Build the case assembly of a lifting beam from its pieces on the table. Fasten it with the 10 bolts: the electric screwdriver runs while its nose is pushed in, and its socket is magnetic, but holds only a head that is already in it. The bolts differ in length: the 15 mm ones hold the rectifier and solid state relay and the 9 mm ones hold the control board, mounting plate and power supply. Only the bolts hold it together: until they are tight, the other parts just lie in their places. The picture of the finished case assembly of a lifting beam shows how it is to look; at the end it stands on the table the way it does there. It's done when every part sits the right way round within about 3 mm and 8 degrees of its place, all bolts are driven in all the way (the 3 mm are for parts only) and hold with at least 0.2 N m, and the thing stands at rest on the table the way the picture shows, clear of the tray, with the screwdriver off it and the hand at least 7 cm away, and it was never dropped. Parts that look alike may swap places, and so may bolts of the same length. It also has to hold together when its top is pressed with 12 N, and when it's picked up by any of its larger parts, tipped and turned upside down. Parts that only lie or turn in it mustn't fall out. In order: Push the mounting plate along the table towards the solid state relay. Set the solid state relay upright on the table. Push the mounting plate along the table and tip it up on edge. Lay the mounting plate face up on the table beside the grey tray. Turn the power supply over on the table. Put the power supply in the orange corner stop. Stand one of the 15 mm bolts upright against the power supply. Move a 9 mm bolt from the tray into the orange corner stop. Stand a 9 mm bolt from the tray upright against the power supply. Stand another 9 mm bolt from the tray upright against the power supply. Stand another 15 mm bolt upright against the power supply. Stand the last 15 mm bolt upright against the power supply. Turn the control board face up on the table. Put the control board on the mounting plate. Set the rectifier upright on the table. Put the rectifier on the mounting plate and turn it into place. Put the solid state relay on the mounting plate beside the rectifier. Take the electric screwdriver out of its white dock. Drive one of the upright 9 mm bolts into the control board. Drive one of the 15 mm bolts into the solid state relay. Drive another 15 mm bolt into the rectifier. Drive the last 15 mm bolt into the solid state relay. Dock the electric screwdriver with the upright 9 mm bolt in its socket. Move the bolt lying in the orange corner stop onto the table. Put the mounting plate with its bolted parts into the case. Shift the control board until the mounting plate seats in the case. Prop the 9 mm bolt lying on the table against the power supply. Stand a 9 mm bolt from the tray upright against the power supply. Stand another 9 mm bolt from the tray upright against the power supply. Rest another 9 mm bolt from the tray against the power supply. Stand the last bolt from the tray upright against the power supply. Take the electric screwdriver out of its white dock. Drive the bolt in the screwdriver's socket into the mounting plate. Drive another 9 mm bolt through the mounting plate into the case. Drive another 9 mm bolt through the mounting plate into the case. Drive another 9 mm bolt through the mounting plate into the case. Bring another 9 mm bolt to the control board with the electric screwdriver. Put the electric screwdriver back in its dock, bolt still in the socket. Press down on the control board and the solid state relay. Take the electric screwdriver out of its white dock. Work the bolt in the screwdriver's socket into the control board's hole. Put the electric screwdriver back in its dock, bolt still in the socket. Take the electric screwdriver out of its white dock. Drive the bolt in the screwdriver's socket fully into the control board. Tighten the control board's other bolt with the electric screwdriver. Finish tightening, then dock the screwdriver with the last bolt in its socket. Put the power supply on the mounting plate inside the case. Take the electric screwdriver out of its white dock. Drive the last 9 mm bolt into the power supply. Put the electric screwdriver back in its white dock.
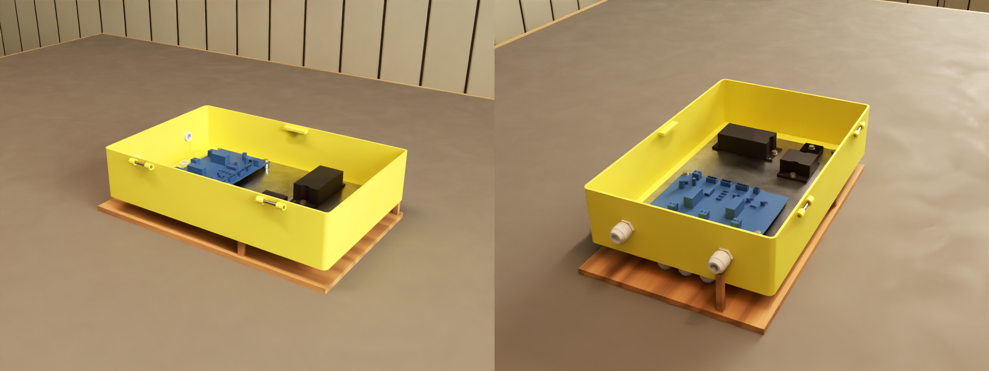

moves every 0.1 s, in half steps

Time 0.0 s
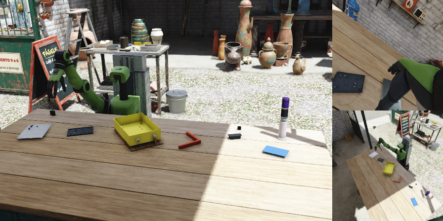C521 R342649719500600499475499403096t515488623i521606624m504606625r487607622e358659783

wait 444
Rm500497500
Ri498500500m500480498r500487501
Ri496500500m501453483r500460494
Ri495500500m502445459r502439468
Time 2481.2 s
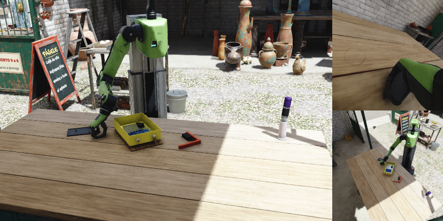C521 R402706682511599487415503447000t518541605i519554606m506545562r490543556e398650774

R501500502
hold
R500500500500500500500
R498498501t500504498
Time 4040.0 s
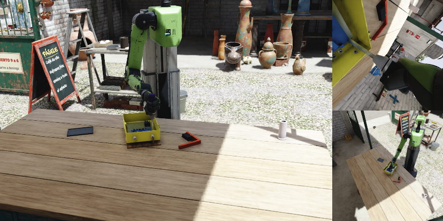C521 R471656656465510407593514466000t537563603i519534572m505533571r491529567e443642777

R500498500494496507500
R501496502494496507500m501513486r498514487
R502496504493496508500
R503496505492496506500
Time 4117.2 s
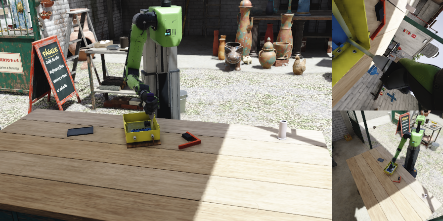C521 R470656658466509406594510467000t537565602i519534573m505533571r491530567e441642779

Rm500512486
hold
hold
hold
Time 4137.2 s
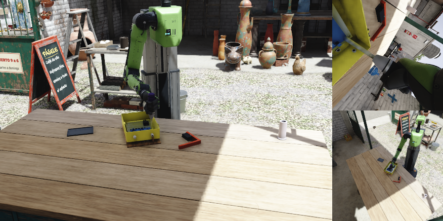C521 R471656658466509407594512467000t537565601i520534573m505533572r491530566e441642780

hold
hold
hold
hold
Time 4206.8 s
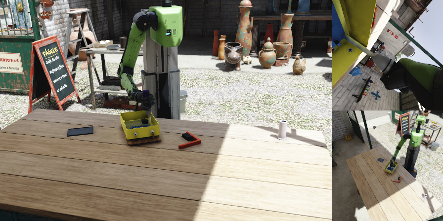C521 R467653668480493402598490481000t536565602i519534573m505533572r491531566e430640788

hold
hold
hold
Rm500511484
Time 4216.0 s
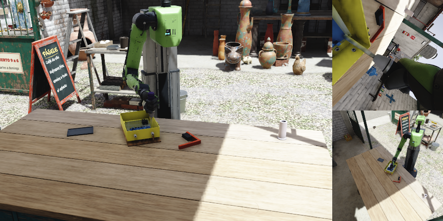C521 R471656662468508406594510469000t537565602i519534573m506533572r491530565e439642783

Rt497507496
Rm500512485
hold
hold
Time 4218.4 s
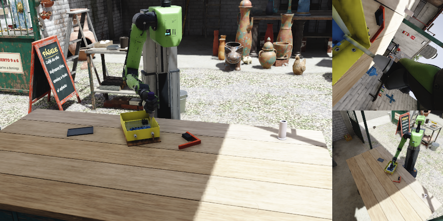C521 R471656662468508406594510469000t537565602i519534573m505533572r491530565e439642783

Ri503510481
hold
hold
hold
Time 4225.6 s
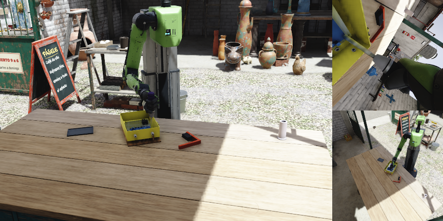C521 R471656662468508406594510469000t537565602i519534573m505533572r491530565e439642783

hold
hold
hold
Rm500512484
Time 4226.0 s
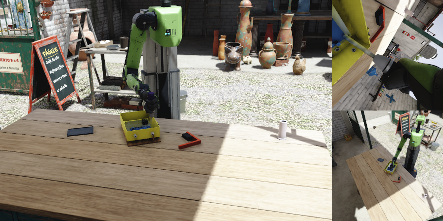C521 R471656662468508406594510469000t537565602i519534573m505533572r491530565e439642783

hold
hold
hold
hold
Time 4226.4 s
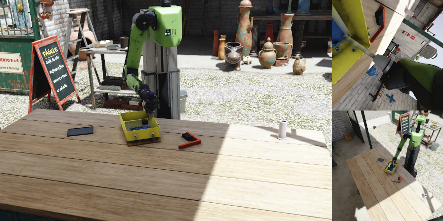C521 R471656662468508406594510469000t537565602i519534573m505533572r491530565e439642784

hold
Rm501512485
hold
hold
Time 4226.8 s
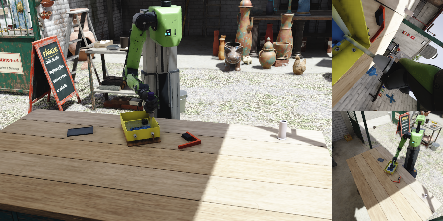C521 R471656662468508406594510469000t537565602i519534573m506533572r491530565e439642783

hold
hold
hold
hold
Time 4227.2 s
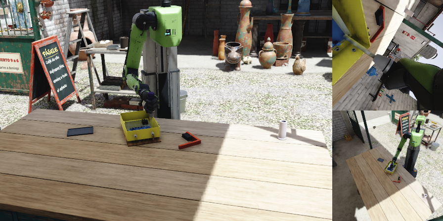C521 R471656662468508406594510469000t537565602i519534573m506533572r491530565e439642783

Rm500512485
hold
R499500494
R498500496496498497500
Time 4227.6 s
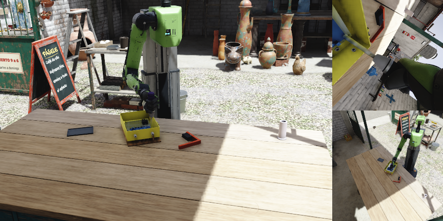C521 R471656662468508406594510469000t537565602i519534573m506533572r491530565e439642784

R499500498
R500500500m499512485
R501500502
R502500504
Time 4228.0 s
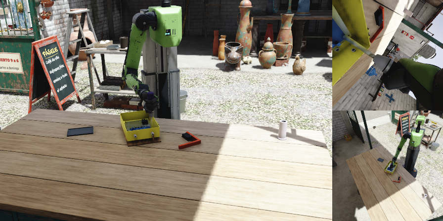C521 R470656663468507405595509469000t537565602i519534573m505533572r491530565e438642784

R502502504
R502502504497498499500
hold
R502500504498498501500t496507497
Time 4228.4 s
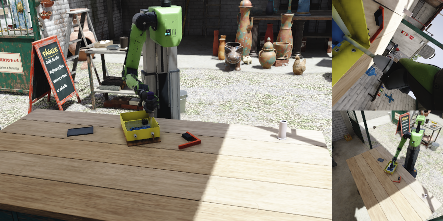C521 R470656663469507405595508469000t537565602i519534573m505533572r491530565e438642784

Rm500512485
hold
Rr499514489
Rt497507495
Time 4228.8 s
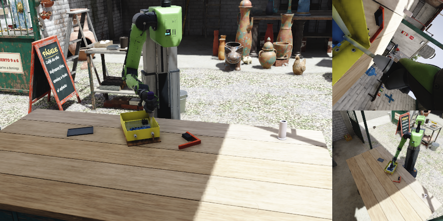C521 R470656663469507405595509469000t536565603i519534573m505533572r491530565e438642785

Ri503510481
Rm501512484
hold
hold
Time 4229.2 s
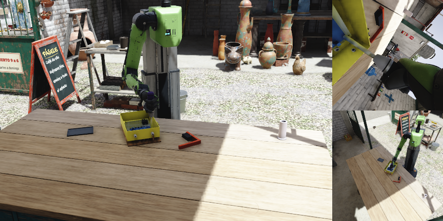C521 R470656663469507405595508469000t536565602i520535573m506533572r491530566e438642784

hold
hold
hold
R500504504497498499500
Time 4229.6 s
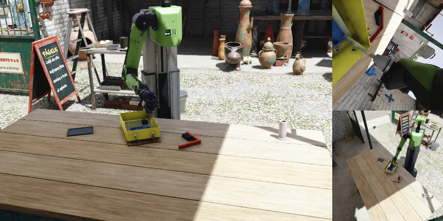C521 R470656663469507405595508469000t536565602i520535573m506533572r491530566e438642785

R499508507496498497500r499513488
R496510511494496496500m500512484
R496510511493496494500t498507496
R496510511493496494500
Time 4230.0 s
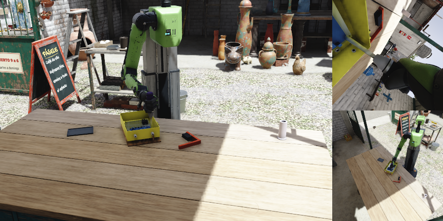C521 R469656665471505404596504471000t536565602i520535573m506533572r491530566e436641786

R497510508494496496500
R499510507495496498500
R498512510495496498500
R498514505495498498500m499512484
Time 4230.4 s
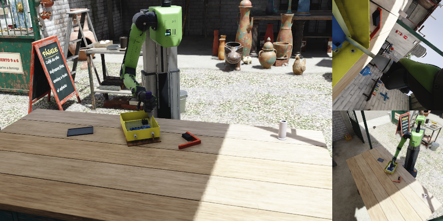C521 R469656666473502404596501473000t537565602i520534573m506533572r491530565e434641787

R496514506494496496500
R495516509494496496500
R494518507494496496500
R496518506494496496500m500512485
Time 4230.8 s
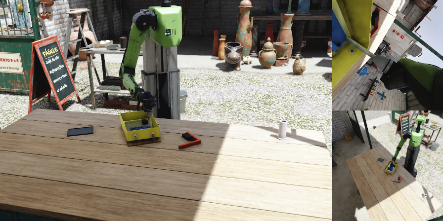C521 R468656668476498403597496476000t537565602i520534573m505533571r491530565e433641788

R495520504495496498500
R495520504495498498500
R496520506495498498500
R494522507492496497500
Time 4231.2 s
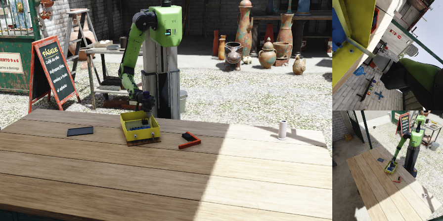C521 R467656669478496403597493478000t537565602i520534573m505533572r491530565e432640789

R494522510492496497500m501512485
R492522511494496496500
R490522511491496495500t497506496
R489522514491494495500r498513488
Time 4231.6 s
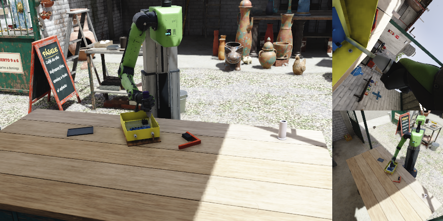C521 R467655669480493402598490480000t537565602i520534573m506533572r491530566e431640789

R488522517490494494500
R488522517
R488522517491496495500
R488524517
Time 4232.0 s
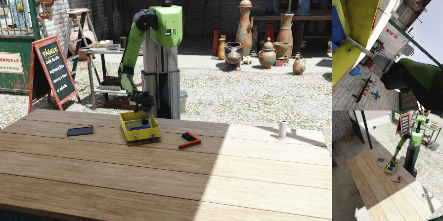C521 R467655669481492402598489481000t536565602i520534573m506534572r490531566e431640789

hold
Rt497507496r500512487
hold
hold
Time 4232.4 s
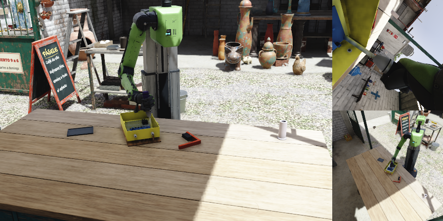C521 R467655669480492402598489481000t536565602i520535573m506534572r491531566e431640788

Rr499512486
Rm500511484
hold
hold
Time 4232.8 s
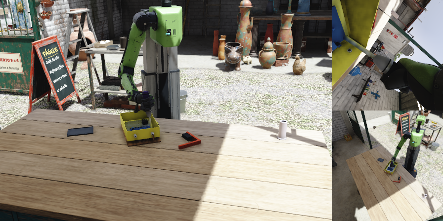C521 R467655669480492402598489481000t536565602i519534573m505534572r491531566e431640789

hold
hold
hold
Rr500512485
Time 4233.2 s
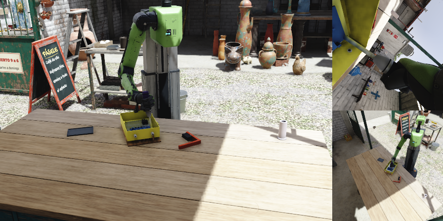C521 R467655670480492402598489481000t536565602i519534573m505534572r491531566e431640789

hold
hold
hold
hold
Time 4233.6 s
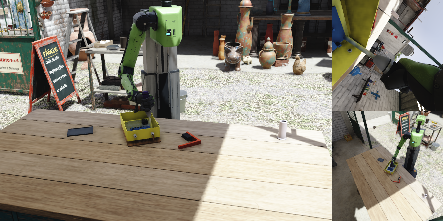C521 R467655670480492402598489481000t536565602i519534573m505533572r491531566e431640789

Ri503510480
hold
Rm501511483
hold
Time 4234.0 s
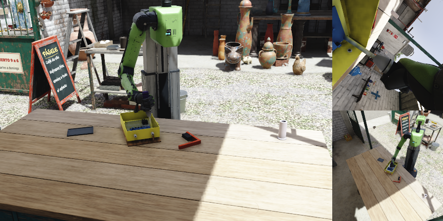C521 R467655669480492402598489481000t536565602i519534573m505533572r491531566e431640789

hold
Rr499512485
hold
hold
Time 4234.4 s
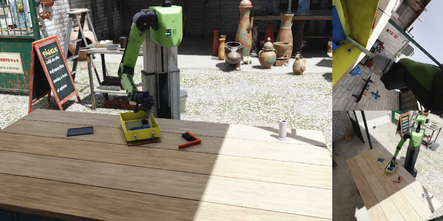C521 R467655669480492402598489481000t536565602i519534573m506533572r491531566e431640789

hold
Rr500512484
hold
hold
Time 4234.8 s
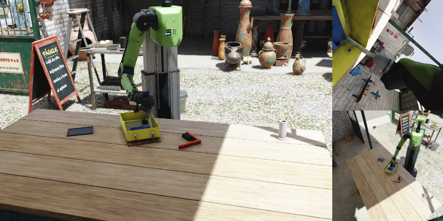C521 R467655669480492402598489481000t536565602i519534573m506533572r491530566e431640789

Rt498508496m500512484
hold
hold
Rt497508495
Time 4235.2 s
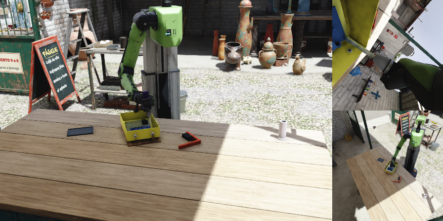C521 R467655669480492402598489481000t537565603i520534573m505533572r491530565e431640789

hold
hold
hold
R488522517r499512484
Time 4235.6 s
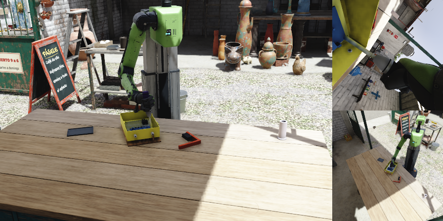C521 R467655669480492402598489481000t537565602i519534573m505533572r491530565e431640789

hold
hold
Rt497508494i502510481
hold
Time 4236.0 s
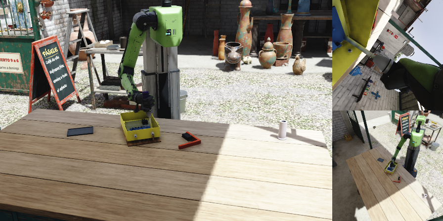C521 R467655670480492402598489481000t537565602i519534573m505533572r491530565e431640789

hold
hold
hold
hold
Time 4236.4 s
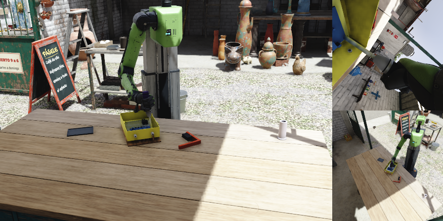C521 R467655670480492402598489481000t536566601i519534573m505533572r491530565e431640789

Rt497507496m500512485
Ri503510481
hold
hold
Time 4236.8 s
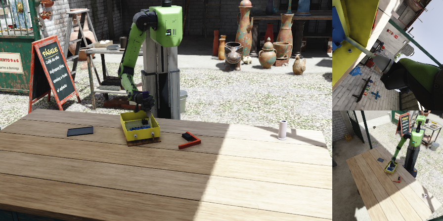C521 R467655670480492402598489481000t536566601i519534573m505533572r491530565e431640789

hold
hold
hold
hold
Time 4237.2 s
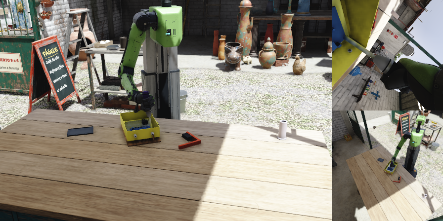C521 R467655670480492402598489481000t536566601i519534573m505533572r491530565e431640789

hold
hold
hold
hold
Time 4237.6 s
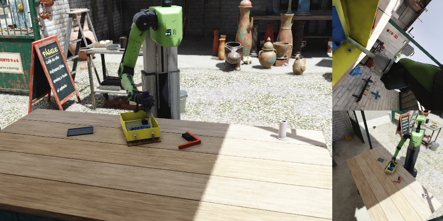C521 R467655670480492402598489481000t536566601i519534573m505533572r491530565e431640789

hold
hold
hold
Rt498508496
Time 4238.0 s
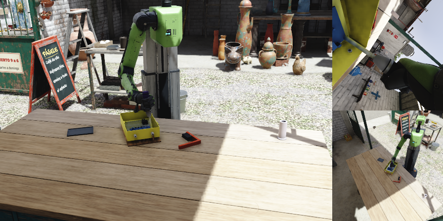C521 R467655670480492402598489481000t536566601i519534573m505533572r491530565e431640789

hold
hold
Rm501512485
hold
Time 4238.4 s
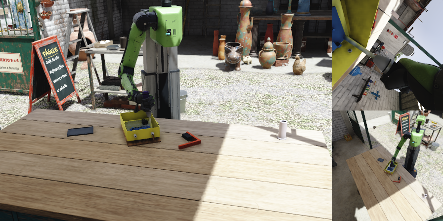C521 R467655670480492402598489481000t537565602i519534573m505533572r491530565e431640789

hold
hold
hold
Ri503511482
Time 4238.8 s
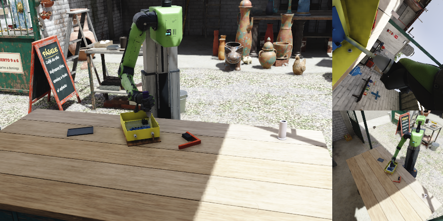C521 R467655670480492402598489481000t537565602i519534573m506533572r491530565e431640789

Rt497509494
hold
Rm500512485
hold
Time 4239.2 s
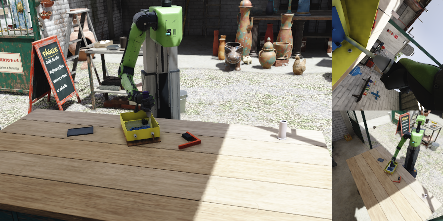C521 R467655670480492402598489481000t537565602i519534573m506533572r491530565e431640789

hold
hold
hold
hold
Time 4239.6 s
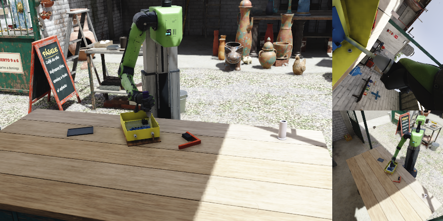C521 R467655670480492402598489481000t537565602i519534573m506533572r491530565e431640789

hold
hold
hold
hold
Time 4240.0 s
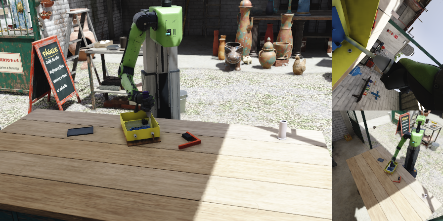C521 R467655670480492402598489481000t537565602i519534573m506533572r491530565e431640789

hold
hold
hold
hold
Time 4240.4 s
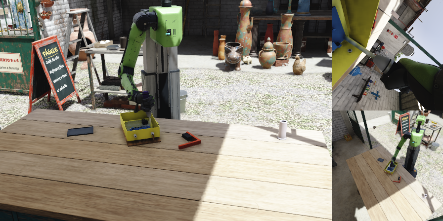C521 R467655670480492402598489481000t537565602i519534573m506533572r491530565e431640789

hold
hold
hold
hold
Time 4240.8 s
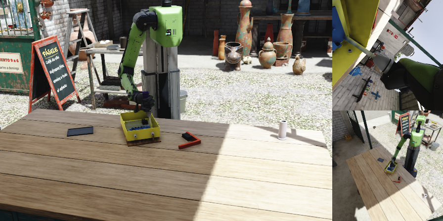C521 R467655670480492402598489481000t537565602i519534573m506533572r491530565e431640789

R488522517t496508495
hold
hold
hold
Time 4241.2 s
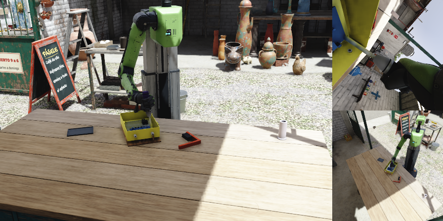C521 R467655670480492402598489481000t536565602i519534573m506533572r491530565e431640789

hold
Rt497508495
Rm500512484
hold
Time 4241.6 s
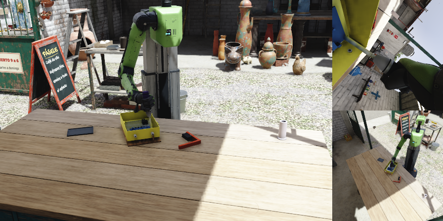C521 R467655670480492402598489481000t536565602i519534573m506533572r491530565e431640789

hold
hold
hold
hold
